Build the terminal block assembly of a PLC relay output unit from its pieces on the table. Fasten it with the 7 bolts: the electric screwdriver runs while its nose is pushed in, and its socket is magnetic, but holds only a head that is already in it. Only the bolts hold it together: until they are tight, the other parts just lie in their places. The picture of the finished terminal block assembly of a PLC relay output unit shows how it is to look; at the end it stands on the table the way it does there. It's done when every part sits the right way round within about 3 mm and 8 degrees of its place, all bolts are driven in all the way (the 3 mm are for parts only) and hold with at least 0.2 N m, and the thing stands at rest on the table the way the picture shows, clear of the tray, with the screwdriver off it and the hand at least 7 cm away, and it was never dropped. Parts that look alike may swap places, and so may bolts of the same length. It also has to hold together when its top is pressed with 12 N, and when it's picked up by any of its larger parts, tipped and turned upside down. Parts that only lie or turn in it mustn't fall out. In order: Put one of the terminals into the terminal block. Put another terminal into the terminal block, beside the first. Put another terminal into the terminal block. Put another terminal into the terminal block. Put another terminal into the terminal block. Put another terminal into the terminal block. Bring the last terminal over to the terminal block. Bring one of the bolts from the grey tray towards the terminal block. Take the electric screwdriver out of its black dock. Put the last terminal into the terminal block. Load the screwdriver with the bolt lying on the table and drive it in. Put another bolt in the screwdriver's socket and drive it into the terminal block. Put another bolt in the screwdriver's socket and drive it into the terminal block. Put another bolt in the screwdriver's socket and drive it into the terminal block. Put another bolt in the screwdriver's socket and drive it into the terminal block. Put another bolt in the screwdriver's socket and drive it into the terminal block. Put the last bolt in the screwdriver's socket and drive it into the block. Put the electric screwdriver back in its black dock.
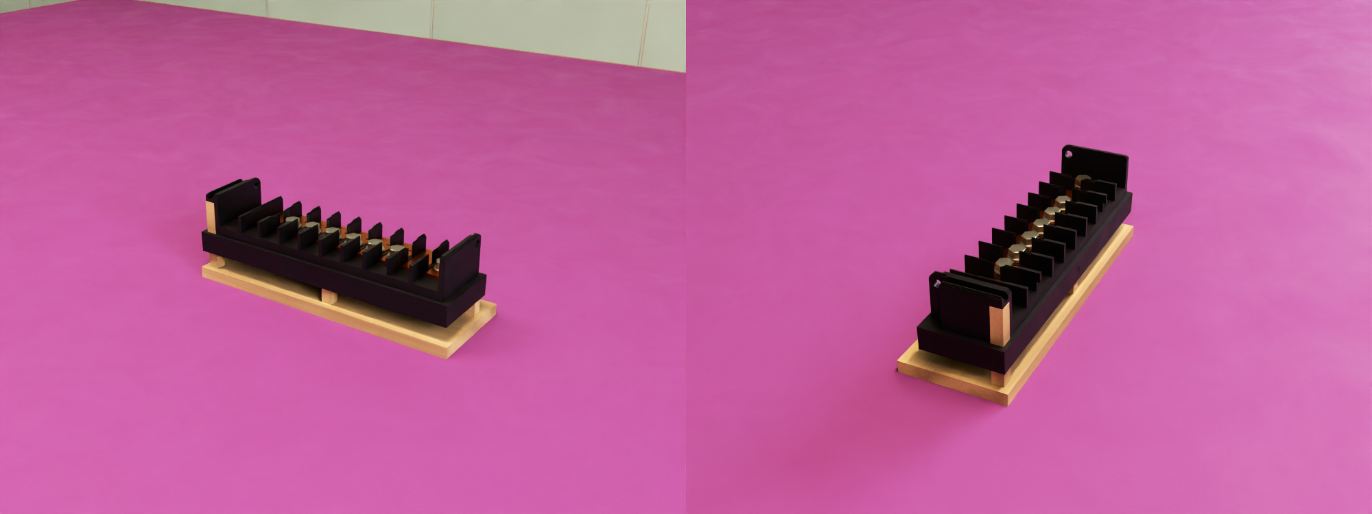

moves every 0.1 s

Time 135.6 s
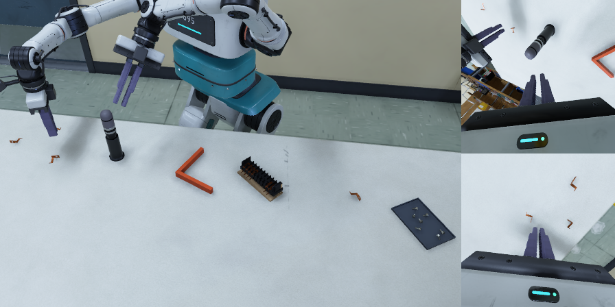C544 R362723493494600499465499594006e367666568 L421685488462574444585552510012e504603483

R496500506 L496499504 B500500567
R495500507499502500500 L494500504500502500500 B500500562
R493500509 L492500504 B500500557
R492500509500502500500 L491500505500502500500 B500500551
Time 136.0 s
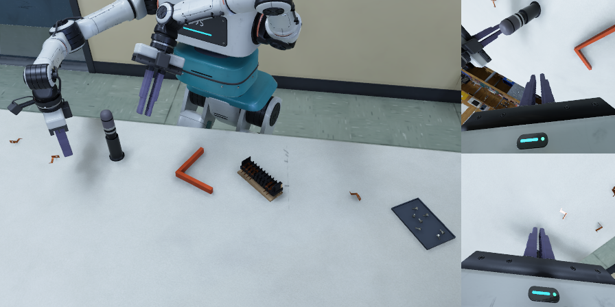C544 R379723473495600497450500586006e369666548 L438685478472574439583551524012e521603488

R490500510500503500500 L490500505499503500500 B500500543
R489500511500503500500 L489500505499503500500 B500500535
R487500513500503500500 L488500505500503500500 B500500527
R486500513500504500500 L487500505500504500500 B500500519
